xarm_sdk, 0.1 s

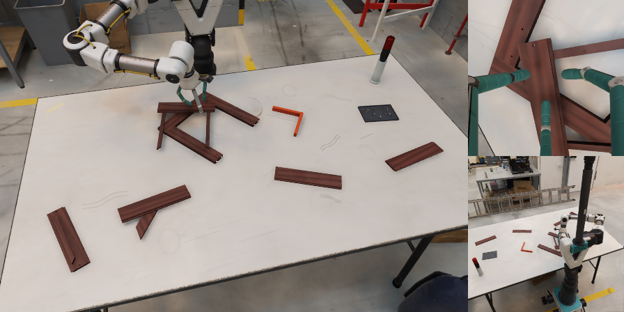R 392 -80 816, -22 17 -96, 58 -77 -27, 54, tips 0 -34 200, 29 17 199, -29 17 199. Base. Camera 1515 -193 1783, -64 15 -76, 22 97 1
arm.set_servo_cartesian([391.7, -80.2, 816.2, -164.5, 4.0, 38.3])
arm.set_gripper_position(264)
arm.move_thumb(0.0, -34.0, 199.6)
arm.move_index(28.8, 16.7, 199.5)
arm.move_middle(-29.0, 16.5, 199.5)
base.move(0.0, 0.0, 0.0)

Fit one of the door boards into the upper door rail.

arm.set_servo_cartesian([385.4, -87.2, 820.1, -165.1, 3.3, 23.9])
arm.set_gripper_position(289)
arm.move_thumb(0.0, -37.5, 199.6)
arm.move_index(32.4, 18.7, 199.5)
arm.move_middle(-32.5, 18.6, 199.5)
base.move(0.1, 0.1, 0.0)
